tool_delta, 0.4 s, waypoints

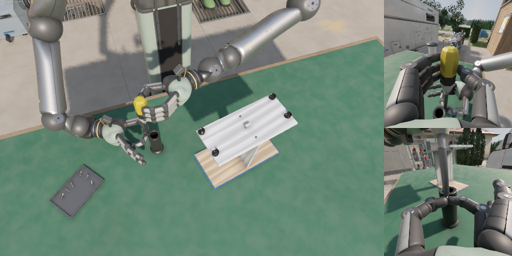R -127 783 411, 99 -1 -14, -14 0 -99, 0, tips 0 -9 128, 23 88 139, 0 5 130, -23 88 140. L -120 624 414, -80 -1 -60, -60 -1 80, 27, tips 0 24 144, 23 -20 146, 0 -20 146, -23 -20 147. Base. Camera 1634, 2 87 49, 100 -2 0

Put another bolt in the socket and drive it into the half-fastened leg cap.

R501501501500500500500t500503498i500497502m500498500r500497501 L493499498500500500485t500476491i500514495m500514495r500515495 B500500500
